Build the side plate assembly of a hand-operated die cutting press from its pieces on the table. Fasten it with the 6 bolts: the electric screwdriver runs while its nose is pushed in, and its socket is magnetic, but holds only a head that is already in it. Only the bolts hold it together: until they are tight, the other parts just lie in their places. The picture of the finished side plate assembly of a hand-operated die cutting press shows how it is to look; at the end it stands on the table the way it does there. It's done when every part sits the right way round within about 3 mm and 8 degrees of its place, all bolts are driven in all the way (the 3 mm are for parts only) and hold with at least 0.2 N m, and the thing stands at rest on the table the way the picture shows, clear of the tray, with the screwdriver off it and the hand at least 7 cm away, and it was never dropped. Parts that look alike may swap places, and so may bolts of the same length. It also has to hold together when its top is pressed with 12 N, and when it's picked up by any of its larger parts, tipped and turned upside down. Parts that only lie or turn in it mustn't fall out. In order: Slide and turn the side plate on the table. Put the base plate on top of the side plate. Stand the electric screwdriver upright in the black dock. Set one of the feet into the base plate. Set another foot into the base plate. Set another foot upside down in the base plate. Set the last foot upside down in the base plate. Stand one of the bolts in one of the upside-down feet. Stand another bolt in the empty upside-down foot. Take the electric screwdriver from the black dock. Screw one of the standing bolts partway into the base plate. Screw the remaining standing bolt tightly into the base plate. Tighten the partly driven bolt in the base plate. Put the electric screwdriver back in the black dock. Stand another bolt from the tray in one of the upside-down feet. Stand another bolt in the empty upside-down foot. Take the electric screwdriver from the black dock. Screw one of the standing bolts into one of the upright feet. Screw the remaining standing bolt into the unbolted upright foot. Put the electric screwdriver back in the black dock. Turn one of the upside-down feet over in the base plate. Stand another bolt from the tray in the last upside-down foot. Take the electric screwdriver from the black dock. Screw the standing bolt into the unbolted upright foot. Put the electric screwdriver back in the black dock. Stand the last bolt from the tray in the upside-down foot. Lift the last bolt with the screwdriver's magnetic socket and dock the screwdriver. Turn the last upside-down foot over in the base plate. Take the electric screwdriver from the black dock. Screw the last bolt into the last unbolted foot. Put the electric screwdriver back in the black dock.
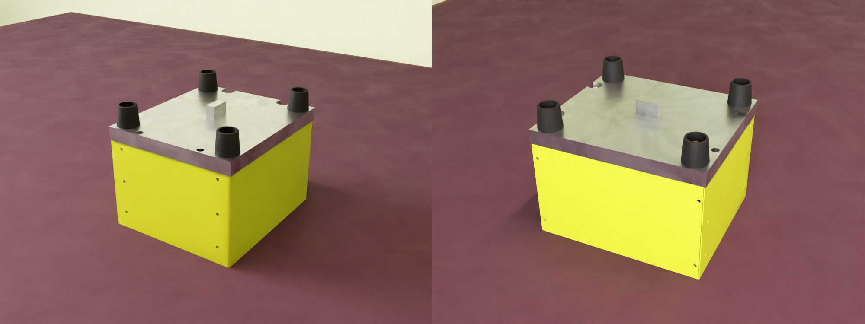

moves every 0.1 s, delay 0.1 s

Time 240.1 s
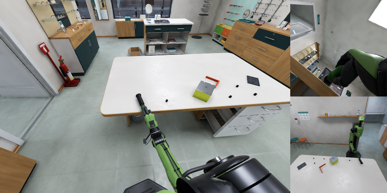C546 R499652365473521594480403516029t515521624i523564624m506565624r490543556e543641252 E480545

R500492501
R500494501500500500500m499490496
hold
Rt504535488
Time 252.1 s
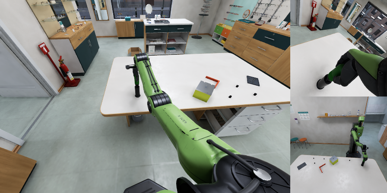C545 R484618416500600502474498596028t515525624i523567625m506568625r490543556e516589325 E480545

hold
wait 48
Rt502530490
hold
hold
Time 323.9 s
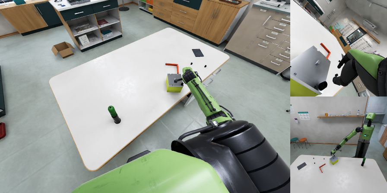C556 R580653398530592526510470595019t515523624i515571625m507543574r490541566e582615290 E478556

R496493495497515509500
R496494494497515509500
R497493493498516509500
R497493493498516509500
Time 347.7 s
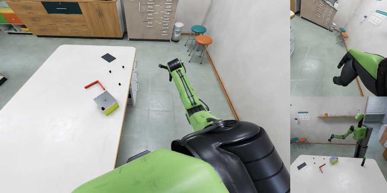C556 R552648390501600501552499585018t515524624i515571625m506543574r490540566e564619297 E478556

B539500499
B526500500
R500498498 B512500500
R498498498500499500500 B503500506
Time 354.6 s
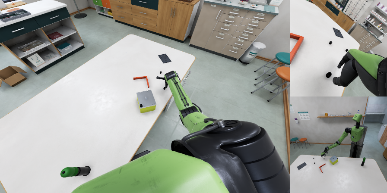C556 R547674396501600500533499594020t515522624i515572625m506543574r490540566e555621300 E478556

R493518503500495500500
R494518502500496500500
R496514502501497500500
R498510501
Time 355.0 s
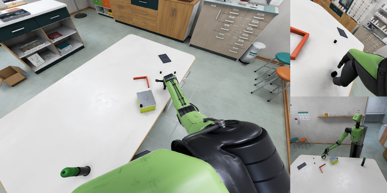C556 R545681397501600500527500596020t515522624i515572625m506543574r490540566e552621301 E478556

R499508500500499500500
R500506499
R500505499
hold
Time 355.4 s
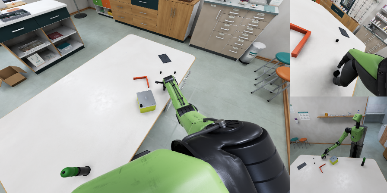C556 R544684397501600500526499597020t515522624i515572625m506543574r490540566e551621302 E478556

R500502500
R500501500
hold
hold
hold
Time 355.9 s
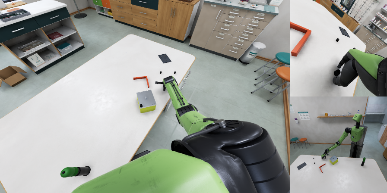C556 R544685397501600500526500597020t515522624i515572625m506543574r490540566e551621302 E478556

Rt501502500i500497500
Rt501504500i500496500
Ri500496500
Rt500503500i500495500
Rt500503500i500495500
Ri500495500
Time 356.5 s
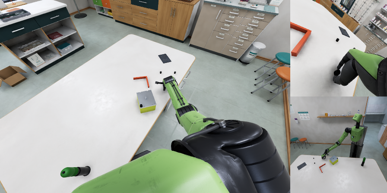C556 R544685397501600500526500597014t515526624i515567625m506543574r490540566e551621302 E478556

Rt500503500i500495500
Ri500495500
Rt499503500i500495500
Rt500503500i501495500
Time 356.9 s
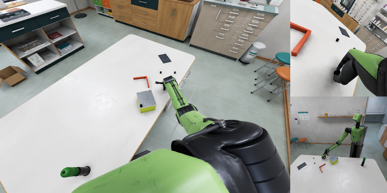C556 R544685397501600500526500597008t515529624i516561626m506543574r490540566e551621302 E478556

Rt499500500i500498499
Rt501504499i501494498m500500499r500500499
Rt501508498i501492497m500500497r500500497
hold
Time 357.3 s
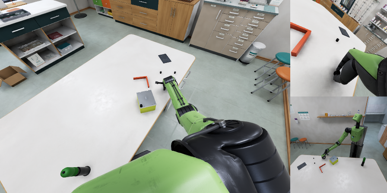C556 R544685397501600500526499597007t515529624i516558625m506544574r490540566e551621302 E478556

Rt501509498i501492498m500500497r500500497
Rm500500497r500500497
Rm500500497
Rm500500497r500500497
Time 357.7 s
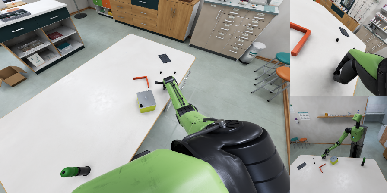C556 R544685397501600500526500597006t515530624i516558626m506544570r490540562e551621302 E478556

Rm500500497r500501497
Rm500500497
Rm500500497r500501498
Rm500500497r500501498
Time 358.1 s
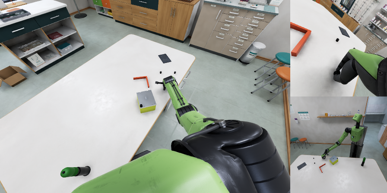C556 R544685397501600500526500597006t515530624i516558626m506544567r490541558e551621302 E478556

Rm500500497
Rm500501498r500501499
Rr500502499
hold
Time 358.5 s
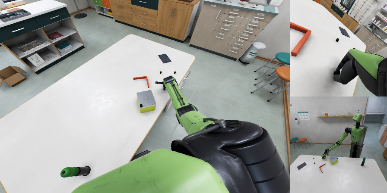C556 R544685397501600500526500597006t515530624i516558626m507545563r490543556e551621302 E478556

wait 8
Rt502509498
hold
hold
hold
hold
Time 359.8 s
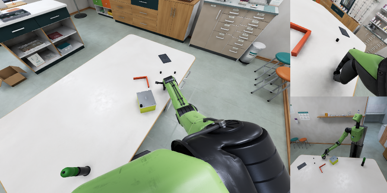C556 R544685397501600500526500597006t516530624i516558626m507545563r490544556e551621302 E478556

hold
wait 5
R500497500t500508498
R499492499
R495485499
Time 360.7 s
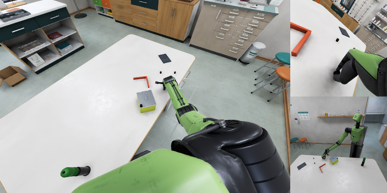C556 R544685397501600500526499597006t516530624i516558626m507545563r490544556e551621302 E478556

R489478499
R478475498500496500500t501508498
R466476495500492500500
R459478493500490500500
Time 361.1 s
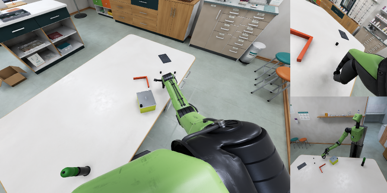C556 R539677397501600501524499597006t516530624i516558626m507545563r490544556e551622300 E478556

R456479493500488500500
R455479492500487500500
R454478491500487500500
R456477487500487500500
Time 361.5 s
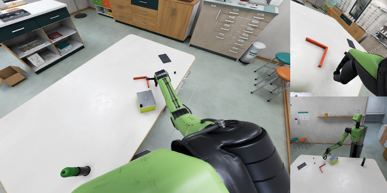C556 R522667394501600501507499600006t516530624i516558626m507545563r490544556e544624299 E478556

R458476482500487500500
R460475480499487500500
R460473481499487500500
R461471480500486500500
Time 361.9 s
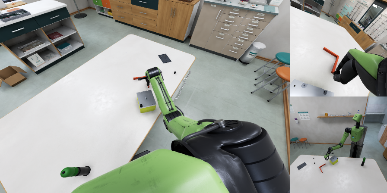C556 R504657387501600501488499599006t516530624i516558626m507545563r490544556e535626296 E478556

R464472478500486500500
R471481476500488500500
R478492475499490500500
R487508476499493500500
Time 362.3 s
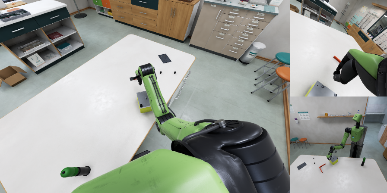C556 R489646378501600502469499595006t516530624i516558626m507545563r490544556e525627293 E478556

R495521479
R500524485500499500500
R501518490500499500500
R501510495
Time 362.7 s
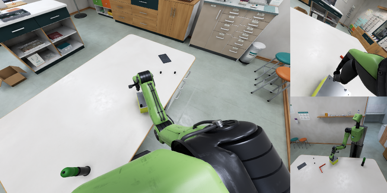C556 R486652369500600501462499593006t516530624i516558626m507545563r490544556e525631285 E478556

R500504498
hold
hold
hold
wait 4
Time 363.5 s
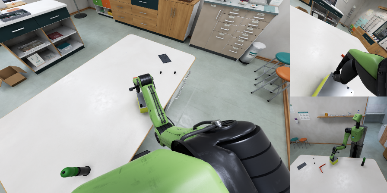C556 R487655368501600501462499592006t516530624i516558626m507545563r490544556e525631283 E478556

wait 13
R500501500
R500503500
R500506500
R500510499
R501512499
